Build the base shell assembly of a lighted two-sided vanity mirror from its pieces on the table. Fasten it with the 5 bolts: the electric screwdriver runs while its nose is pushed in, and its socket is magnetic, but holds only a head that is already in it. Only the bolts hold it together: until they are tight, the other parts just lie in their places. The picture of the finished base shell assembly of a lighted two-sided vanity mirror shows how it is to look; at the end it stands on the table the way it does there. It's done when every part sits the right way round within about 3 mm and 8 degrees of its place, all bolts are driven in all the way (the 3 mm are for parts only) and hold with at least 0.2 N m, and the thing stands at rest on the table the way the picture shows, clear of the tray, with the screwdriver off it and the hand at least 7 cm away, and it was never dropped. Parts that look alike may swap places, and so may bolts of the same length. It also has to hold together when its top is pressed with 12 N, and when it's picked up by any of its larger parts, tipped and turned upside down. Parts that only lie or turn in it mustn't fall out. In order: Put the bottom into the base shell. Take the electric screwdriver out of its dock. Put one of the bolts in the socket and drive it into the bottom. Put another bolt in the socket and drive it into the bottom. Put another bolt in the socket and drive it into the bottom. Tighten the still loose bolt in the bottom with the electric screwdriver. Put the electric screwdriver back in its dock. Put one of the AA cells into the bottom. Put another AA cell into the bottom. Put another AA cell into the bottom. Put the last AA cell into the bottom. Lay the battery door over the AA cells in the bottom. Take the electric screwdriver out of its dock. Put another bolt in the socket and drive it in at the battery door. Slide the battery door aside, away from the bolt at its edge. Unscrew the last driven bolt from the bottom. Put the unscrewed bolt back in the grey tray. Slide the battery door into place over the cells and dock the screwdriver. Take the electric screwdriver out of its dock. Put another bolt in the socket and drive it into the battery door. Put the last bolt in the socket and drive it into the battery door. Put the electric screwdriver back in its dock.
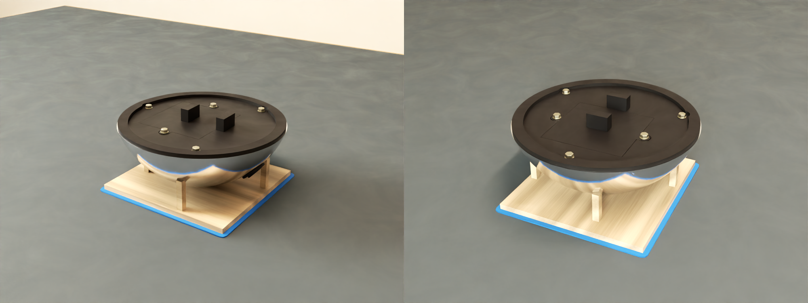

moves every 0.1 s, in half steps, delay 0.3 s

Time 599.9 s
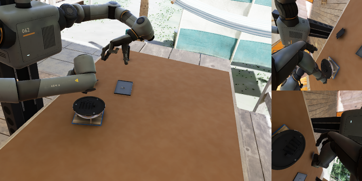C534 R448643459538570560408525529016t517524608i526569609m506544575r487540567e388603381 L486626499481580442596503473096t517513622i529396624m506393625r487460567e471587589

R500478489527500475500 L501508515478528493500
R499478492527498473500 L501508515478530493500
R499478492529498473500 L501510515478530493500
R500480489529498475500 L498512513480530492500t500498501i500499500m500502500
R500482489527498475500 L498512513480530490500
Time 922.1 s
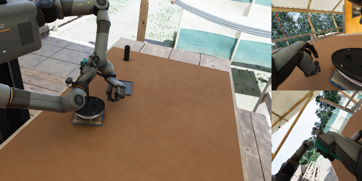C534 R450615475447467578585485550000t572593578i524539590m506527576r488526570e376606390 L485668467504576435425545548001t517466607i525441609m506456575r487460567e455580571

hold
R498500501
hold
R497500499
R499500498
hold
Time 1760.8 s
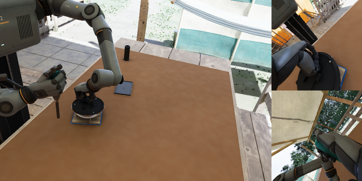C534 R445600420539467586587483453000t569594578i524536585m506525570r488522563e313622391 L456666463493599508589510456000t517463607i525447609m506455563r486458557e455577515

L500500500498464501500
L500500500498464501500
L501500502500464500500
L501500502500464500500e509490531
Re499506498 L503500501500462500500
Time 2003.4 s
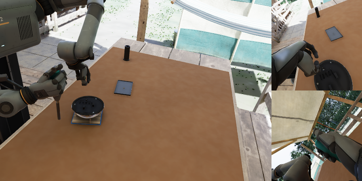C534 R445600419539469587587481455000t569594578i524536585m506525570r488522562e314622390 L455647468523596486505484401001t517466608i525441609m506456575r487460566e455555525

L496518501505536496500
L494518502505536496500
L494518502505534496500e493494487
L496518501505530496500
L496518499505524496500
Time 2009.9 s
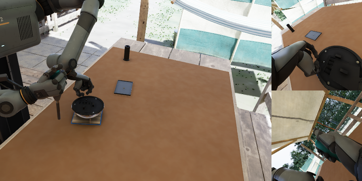C534 R445600419539469587587481455000t569594578i524536585m506525570r488522562e314622390 L452662465516598485444497417001t517466608i525441609m506456575r487460566e453558516

L501510502
L501508502
hold
Lt500501500
Li500499500
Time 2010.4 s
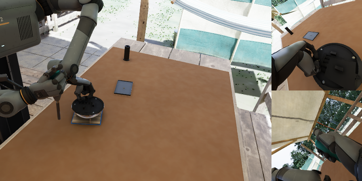C534 R445600419539469587587481455000t569594578i524536585m506525570r488522562e314622390 L453666463514598490441500419001t517466607i525441609m506456575r487460566e452562512

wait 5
L498502501i500499501
hold
hold
L498502501
hold
hold
Li500501500
hold
hold
Lt500495500i499505500
hold
Li499505499
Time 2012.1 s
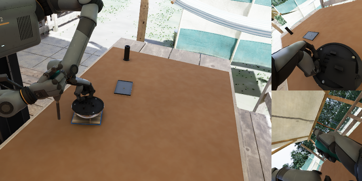C534 R445600419539469587587481455000t569594578i524536585m506525570r488522562e314622390 L453666463515598490441500419002t517467607i525441609m506456575r487460566e452562512

Lt500497500i499506499
Lt500497500
R498498501
Lt500502500i500501500
R501498502 Lt500500499i500502498m500500499r500500499
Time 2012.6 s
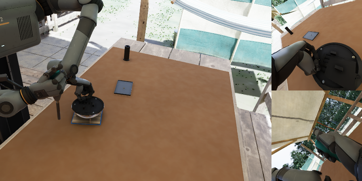C534 R445600419539469587587481455000t569594578i524536585m506525570r488522562e314622390 L453666463514598490441500419000t517461607i524448609m506456575r487460566e452562512

Lt501498499i500503498m500500497r500500497
L500498500
L500494500m500500497r500500497
L500492500i500503498m500500497r500500497
L498492501m500500497
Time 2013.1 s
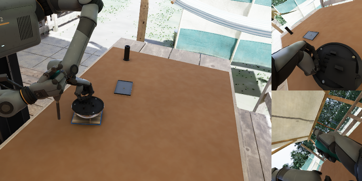C534 R445600419539469587587481455000t569594578i524536585m506525570r488522562e314622390 L453666463514598490441500419000t517461607i524449608m506456573r487460564e452562512

L498494501m500500497r500500497
Lm500500497r500499498
Lm500500497r500499498
Lm500500497
Lt500498499r500499499
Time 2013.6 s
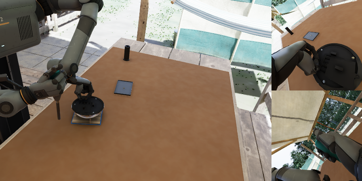C534 R445600419539469587587481455000t569594578i524536585m506525570r488522562e314622390 L453665463514598490441500419000t517461607i524449609m506456568r487460560e452561513

Lr500499499
hold
hold
hold
hold
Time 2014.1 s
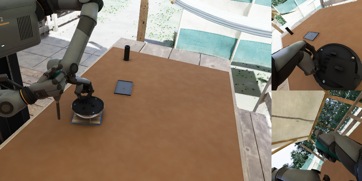C534 R445600419539469587587481455000t569594578i524536585m506525570r488522562e314622390 L453665463514598490441500419000t517460607i524449608m506456565r487458558e452561513

hold
hold
hold
hold
hold
Li500503498
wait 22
Lt501498499
hold
hold
hold
hold
hold
hold
hold
hold
hold
hold
hold
hold
hold
hold
hold
Li500504498
hold
hold
hold
Li500503498
Lt502498500
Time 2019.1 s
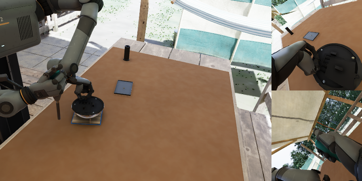C534 R445600419539469587587481455000t569594578i524536585m506525570r488522562e314622390 L453665463514598490441500419000t517460607i524449608m506456565r487458558e452561513

hold
hold
Lt501498499
hold
hold
hold
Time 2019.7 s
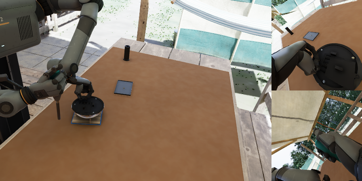C534 R445600419539469587587481455000t569594578i524536585m506525570r488522562e314622390 L453665463514598490441500419000t517461607i524449609m506456565r487458558e452561513

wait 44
L501496502
L501492502
L499490503
L499490504
L499482509
L500472517
L500464523500498500500
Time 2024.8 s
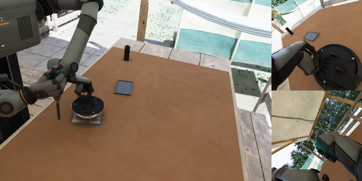C534 R445600419539469587587481455000t569594578i524536585m506525570r488522562e314622390 L453664463514598490441500419000t517461607i524450609m506456565r487458558e452560513

L502462525498496501500
L505468520496488501500
L505478513492478503500
L503482509491470503500
L503484508491466503500
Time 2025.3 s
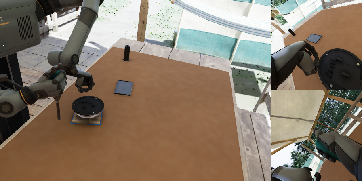C534 R445600419539469587587481455000t569594578i524536585m506525570r488522562e314622390 L453656467514598489442499419000t517461607i524450609m506456565r487458558e453554519

L503484508491466503500
L503484508490464501500e502494518
L503484508490464501500
L500484506492464503500
L500484506492464503500
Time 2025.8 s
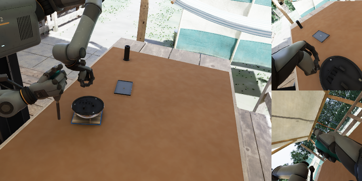C534 R445600419539469587587481455000t569594578i524536585m506525570r488522562e314622390 L455650471516598484469490406000t517461607i524450609m506456565r487458558e454552527

L498486507492464503500
L498486507492464503500
L496486508494464502500
L496486508496462501500
L498488505496462501500
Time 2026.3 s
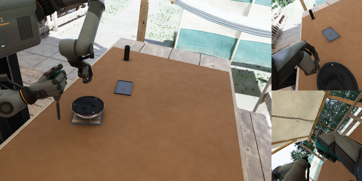C534 R445600419539469587587481455000t569594578i524536585m506525570r488522562e314622390 L456646473519597483499483402000t517461607i524450609m506456565r487458558e455552531

L498488505497464503500
L496486508497464503500
L496486506497464503500
L498488505497464503500
L499488504499464503500e501496508
